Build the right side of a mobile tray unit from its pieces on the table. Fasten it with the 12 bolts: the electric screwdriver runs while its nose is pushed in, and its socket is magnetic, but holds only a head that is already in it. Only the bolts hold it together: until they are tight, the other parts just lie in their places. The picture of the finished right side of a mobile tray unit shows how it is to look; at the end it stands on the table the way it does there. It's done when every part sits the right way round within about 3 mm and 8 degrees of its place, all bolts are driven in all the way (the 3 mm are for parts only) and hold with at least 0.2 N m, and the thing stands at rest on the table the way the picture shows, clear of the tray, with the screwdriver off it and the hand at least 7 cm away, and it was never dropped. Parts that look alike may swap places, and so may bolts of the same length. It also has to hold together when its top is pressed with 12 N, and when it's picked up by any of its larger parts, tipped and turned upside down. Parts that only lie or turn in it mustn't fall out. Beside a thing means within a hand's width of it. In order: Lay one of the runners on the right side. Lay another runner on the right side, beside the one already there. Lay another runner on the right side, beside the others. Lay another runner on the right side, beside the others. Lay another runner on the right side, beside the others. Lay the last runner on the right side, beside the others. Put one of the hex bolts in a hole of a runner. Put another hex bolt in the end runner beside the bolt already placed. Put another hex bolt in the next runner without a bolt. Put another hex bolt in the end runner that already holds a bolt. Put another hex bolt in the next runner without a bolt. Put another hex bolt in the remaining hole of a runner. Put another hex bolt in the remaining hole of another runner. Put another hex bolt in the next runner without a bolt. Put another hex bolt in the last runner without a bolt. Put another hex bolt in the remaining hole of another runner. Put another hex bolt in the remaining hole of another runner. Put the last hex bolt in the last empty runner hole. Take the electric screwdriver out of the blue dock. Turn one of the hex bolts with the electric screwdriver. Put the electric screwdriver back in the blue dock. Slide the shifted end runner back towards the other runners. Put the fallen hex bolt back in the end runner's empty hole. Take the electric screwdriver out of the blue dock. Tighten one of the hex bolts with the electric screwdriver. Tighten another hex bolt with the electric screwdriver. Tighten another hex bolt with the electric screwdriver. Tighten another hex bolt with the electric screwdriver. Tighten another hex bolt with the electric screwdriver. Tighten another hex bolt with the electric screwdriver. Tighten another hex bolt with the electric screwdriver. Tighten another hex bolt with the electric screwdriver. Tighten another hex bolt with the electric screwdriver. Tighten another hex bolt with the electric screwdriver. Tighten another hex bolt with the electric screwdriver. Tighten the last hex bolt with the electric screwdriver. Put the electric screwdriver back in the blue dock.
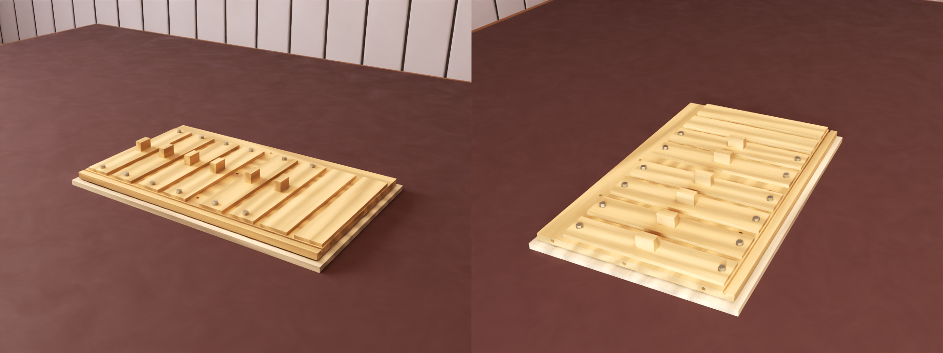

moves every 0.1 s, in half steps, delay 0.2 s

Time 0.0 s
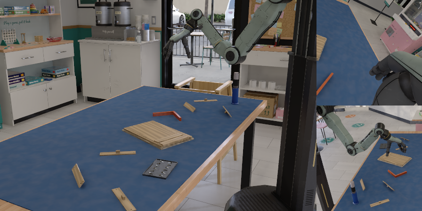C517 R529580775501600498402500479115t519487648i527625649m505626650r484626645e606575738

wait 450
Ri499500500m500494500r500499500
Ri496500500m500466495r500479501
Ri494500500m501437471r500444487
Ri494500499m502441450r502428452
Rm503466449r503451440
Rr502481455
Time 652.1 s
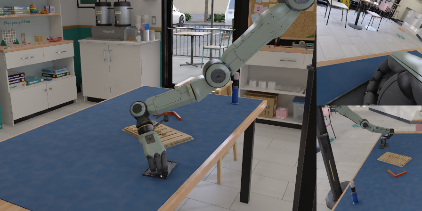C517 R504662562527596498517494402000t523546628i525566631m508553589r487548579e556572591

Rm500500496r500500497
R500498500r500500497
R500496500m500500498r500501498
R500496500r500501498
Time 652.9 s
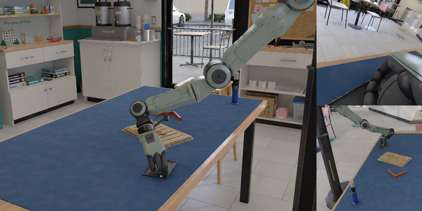C517 R504661562527596498517494402000t522545628i525566630m508553585r487549575e557572591

R500486500
hold
hold
R500500500
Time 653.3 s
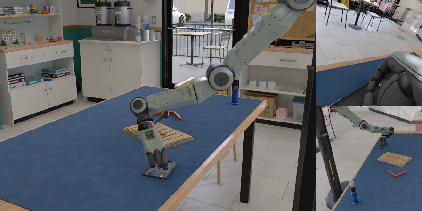C517 R504658562527596498517494402000t522545628i525566630m508553584r487549575e559575591

hold
hold
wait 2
R499498503500502500500
R498496510500504504500
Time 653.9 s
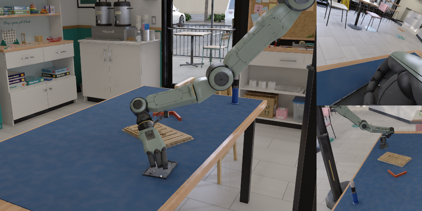C517 R504658562527596498517494402000t522545628i525566630m508553584r487549575e559575591

R496492520498506510500
R494488534498508514500
R492484548499512521500
R491482560499516525500
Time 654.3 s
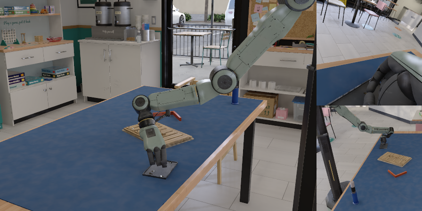C517 R503656565522598497513494401000t522545628i525566630m508553584r487549575e563578593

R490482567498518528500
R489484574501518530500
R490486576501518530500
R489490574501518530500
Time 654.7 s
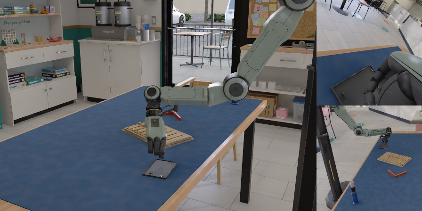C517 R500653579502600495502495400000t522545628i525566630m508553584r487549575e577587598

R485494571503518530500
R484498570506518531500
R486498569508520530500
R486496569508520530500
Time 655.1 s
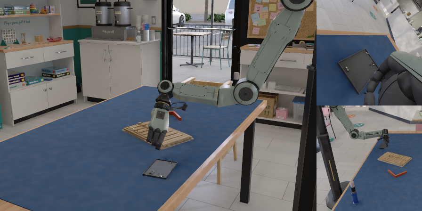C517 R497651595478598498489496401000t522545628i525566630m508553584r487549575e589592601

R484496568508518531500
R483496570510518531500
R484496570510518531500
R486496569510518531500
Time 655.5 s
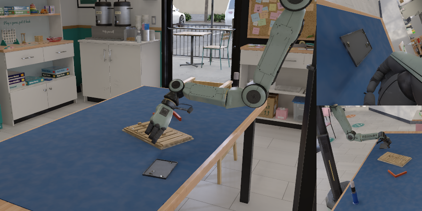C517 R493650611457590508476497403000t522545628i525566630m508553584r487549575e599596602

R486498569512518530500
R484500568514518529500
R483504566513518527500
R482508564515518526500
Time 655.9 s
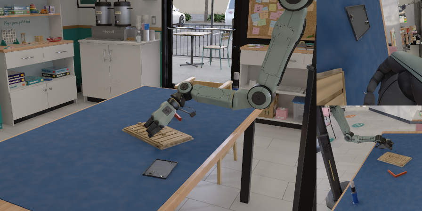C517 R490648627440577522463498407000t522545628i525566630m508553584r487549575e606597602

R483512561515518526500
R488518550512514521500
R493520537510510515500
R497520521507506510500
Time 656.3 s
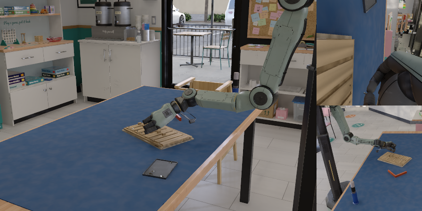C517 R485650641431561538452499413000t522545628i525566630m508553584r487549575e608598602

R500518509504504505500
R499514503
R500510500
hold
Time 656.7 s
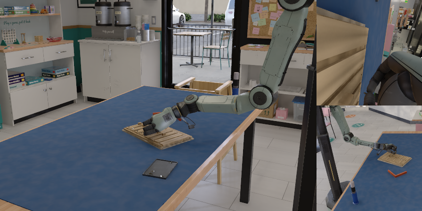C517 R485654646429555543448500415000t522545628i525566630m508553584r487549575e608598603

hold
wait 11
R502504499
R502508499
hold
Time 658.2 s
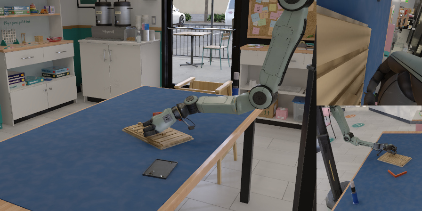C517 R485655646429555543448500415000t522545628i525566630m508553584r487549575e608598603

hold
hold
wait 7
R500500500500498500500
R499500498500496500500
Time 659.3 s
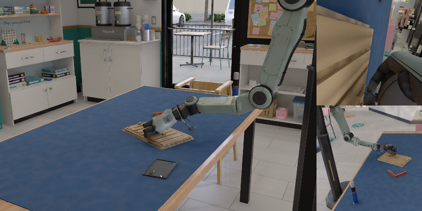C517 R485656646429555543448500415000t522545628i525566630m508553584r487549575e608598603

R499500498500496500500
hold
hold
hold
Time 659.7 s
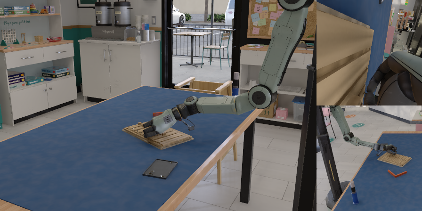C517 R485656645428555542450500413000t522545628i525566630m508553584r487549575e607597604

hold
hold
hold
hold
hold
hold
hold
R501498502
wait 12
R500504500
R500506500
R500504500
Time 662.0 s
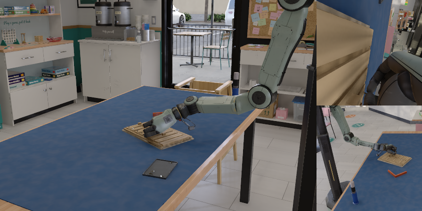C517 R485656646428555542450500413000t522545628i525566630m508553584r487549575e607597604

R500502500
hold
hold
hold
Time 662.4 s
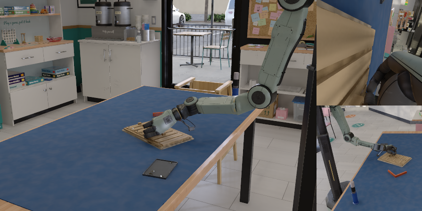C517 R485656646428555542450500413000t522546628i525566630m508553584r487549575e607597604

hold
hold
hold
Rt500499500i500501500
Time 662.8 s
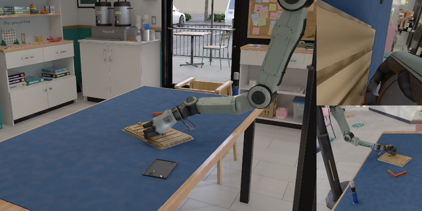C517 R485656646428555542450500413000t522546628i525566630m508553584r487549575e607597604

hold
Rt500498500i500502500
Ri499503500m500500503r500499502
R500498500m500500504r500499504
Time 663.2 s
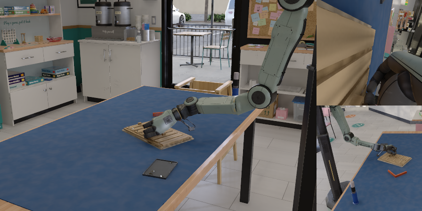C517 R485656646428555542450500413000t522545628i525566630m508553584r487549575e607597604

R502494499t500499501
R504490498m500500502r500500503
R504486498
R504482498m500500501
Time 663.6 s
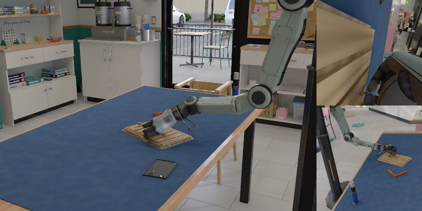C517 R485656645428555542450500413000t522543628i524569630m508552588r487548578e607597604

R504480498
R504482498
hold
hold
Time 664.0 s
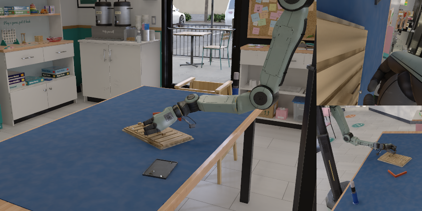C517 R486652645428555542450500413000t522543629i524569630m508552589r487548580e609598603

hold
hold
hold
hold
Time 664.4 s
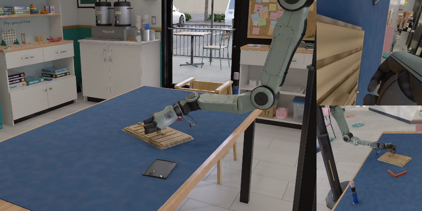C517 R486651645428555542450500413000t522543629i524569630m508552589r487548580e609598602

hold
hold
hold
hold
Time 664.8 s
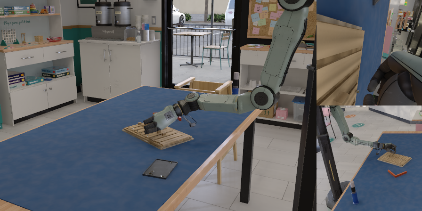C517 R486651645428555542450500413000t522543629i524569630m508552589r487548580e609598602

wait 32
R499498498
R499498489499498498500
R503500479497496495500
R505502460494494487500
R507502441491494482500
R508502425490492478500
